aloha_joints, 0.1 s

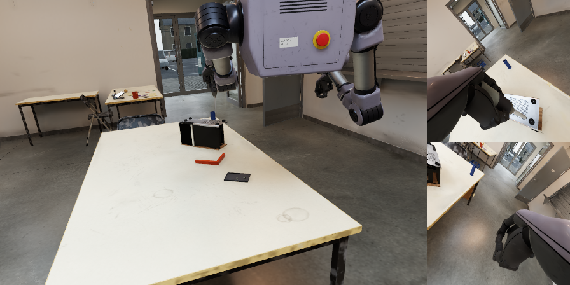R joints 8 18 123 15 -92 9, 482 -332 313, 0 0 -100, 100 0 0, 0, tips 16 41 108, 21 51 108, 5 44 69, -11 41 61, -27 38 56. L joints 51 -10 62 -15 -75 11, 731 188 372, 4 1 -100, -99 -11 -4, 24, tips 15 -21 124, 22 -62 125, 5 -58 125, -12 -43 56, -28 -40 51. Torso joints 589. Base. Camera -833 291 591, 94 -5 -33, -8 -99 -7
[0.888, -0.183, 1.081, -0.261, -1.306, 0.187, 0.25, 0.015, -0.021, 0.124, 0.022, -0.062, 0.125, 0.005, -0.058, 0.125, -0.012, -0.043, 0.056, -0.028, -0.040, 0.051, 0.132, 0.306, 2.144, 0.267, -1.609, 0.163, 0.00, 0.016, 0.041, 0.108, 0.021, 0.051, 0.108, 0.005, 0.044, 0.069, -0.011, 0.041, 0.061, -0.027, 0.038, 0.056, 0.589, 0.000, 0.000, 0.000]

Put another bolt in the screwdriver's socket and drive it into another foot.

[0.888, -0.180, 1.086, -0.257, -1.310, 0.185, 0.10, 0.021, -0.062, 0.108, 0.020, -0.039, 0.115, 0.005, -0.043, 0.116, -0.012, -0.043, 0.056, -0.027, -0.040, 0.051, 0.131, 0.297, 2.145, 0.260, -1.610, 0.158, 0.00, 0.017, 0.042, 0.107, 0.021, 0.050, 0.108, 0.005, 0.044, 0.068, -0.012, 0.041, 0.061, -0.027, 0.038, 0.056, 0.589, 0.003, -0.008, -0.003]
